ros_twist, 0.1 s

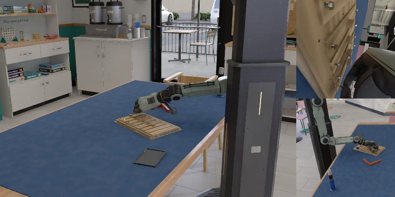R 249 513 35, 79 31 -53, -37 93 0, 0, tips 22 46 129, 25 66 131, 8 53 84, -13 49 75. Base. Camera -1552 682 637, 95 -12 -28, -12 -99 -1

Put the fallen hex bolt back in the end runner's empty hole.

twist: {linear: {x: -0.008, y: 0.005, z: -0.011}, angular: {x: -0.01, y: 0.00, z: -0.09}}
gripper: {position: 0.000}
thumb: {thumb_x: 0.000, thumb_y: 0.000, thumb_z: 0.000}
index: {index_x: 0.000, index_y: 0.000, index_z: 0.000}
middle: {middle_x: 0.000, middle_y: 0.000, middle_z: 0.000}
ring: {ring_x: 0.000, ring_y: 0.000, ring_z: 0.000}
cmd_vel: {linear: {x: 0.000, y: 0.000}, angular: {z: 0.00}}
